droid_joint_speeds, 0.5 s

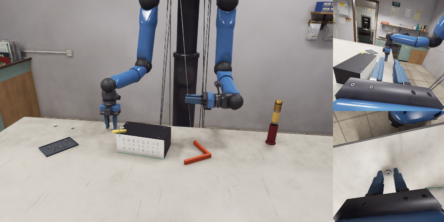R joints 21 6 84 0 -91 -22, 443 -359 23, 0 0 -100, 0 100 0, 30. L joints 7 4 78 89 -96 82, 451 35 202, 0 -100 1, -100 0 0, 27. Torso joints 735. Base. Camera 1563 54 609, -91 -10 -39, -11 99 1

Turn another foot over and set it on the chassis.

[0.00, 0.00, -0.03, 0.00, 0.03, 0.00, 0.68, 0.00, 0.00, 0.00, 0.00, 0.00, 0.00, 0.71, 0.000, 0.000, 0.000, 0.000]
